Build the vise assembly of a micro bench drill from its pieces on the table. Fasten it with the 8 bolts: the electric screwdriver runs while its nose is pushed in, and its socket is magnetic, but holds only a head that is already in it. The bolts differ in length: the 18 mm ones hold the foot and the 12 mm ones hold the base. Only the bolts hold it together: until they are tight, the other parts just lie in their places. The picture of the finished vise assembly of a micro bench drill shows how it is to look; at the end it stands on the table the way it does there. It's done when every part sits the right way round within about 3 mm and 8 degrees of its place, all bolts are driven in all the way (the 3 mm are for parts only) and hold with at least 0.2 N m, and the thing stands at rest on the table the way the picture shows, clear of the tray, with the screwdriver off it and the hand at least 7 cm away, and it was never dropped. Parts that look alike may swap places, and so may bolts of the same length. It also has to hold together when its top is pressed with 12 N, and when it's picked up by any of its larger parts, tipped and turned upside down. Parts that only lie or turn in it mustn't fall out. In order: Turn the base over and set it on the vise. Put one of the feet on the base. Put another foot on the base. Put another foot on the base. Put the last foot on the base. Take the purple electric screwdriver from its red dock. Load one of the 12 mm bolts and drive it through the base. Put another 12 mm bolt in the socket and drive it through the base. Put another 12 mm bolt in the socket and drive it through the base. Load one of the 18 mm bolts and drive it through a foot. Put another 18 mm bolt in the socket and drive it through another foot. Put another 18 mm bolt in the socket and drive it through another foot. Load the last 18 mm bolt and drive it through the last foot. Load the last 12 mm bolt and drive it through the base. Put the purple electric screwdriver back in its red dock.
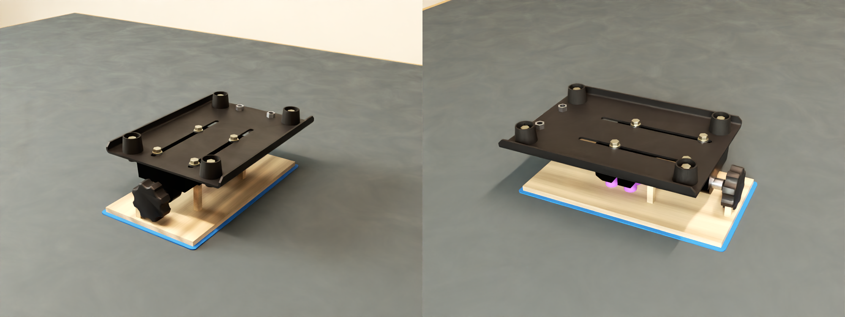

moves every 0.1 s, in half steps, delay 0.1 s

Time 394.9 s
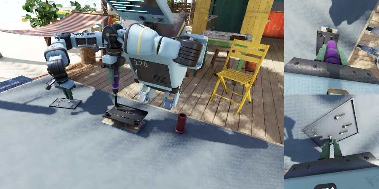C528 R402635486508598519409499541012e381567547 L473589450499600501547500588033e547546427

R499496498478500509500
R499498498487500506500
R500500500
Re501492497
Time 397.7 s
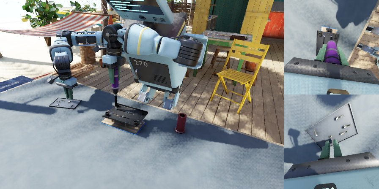C528 R402634485502600504409500541012e380565556 L473589450499600501547500588033e547546427

R500510500
R502510499
R502508499
R500508500
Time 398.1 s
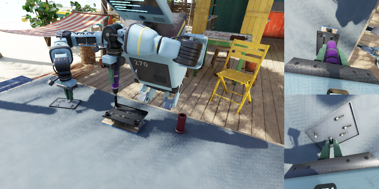C528 R402636485502600505409500542012e380566555 L473589450499600501547500588033e547546427

R500508500
R500508500
R500506500
R500504500
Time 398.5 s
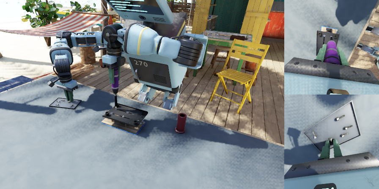C528 R402638485502600505409500542012e380567555 L473589450499600501547500588033e547546427

R501504502
R501504502
R500504500
hold
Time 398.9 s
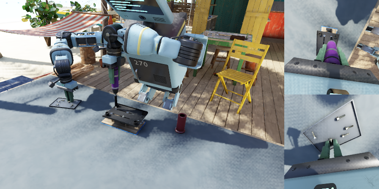C528 R402639485502600505409500542012e380567555 L473589450499600501547500588033e547546427

R500504500
hold
R500500500
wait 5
R500500500500500500487
hold
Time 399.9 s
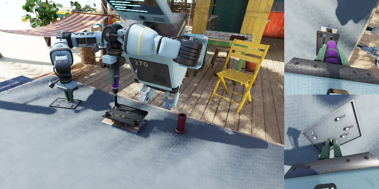C528 R402639485502600505409500542012e380567555 L473589450499600501547500588033e547546427

hold
hold
hold
hold
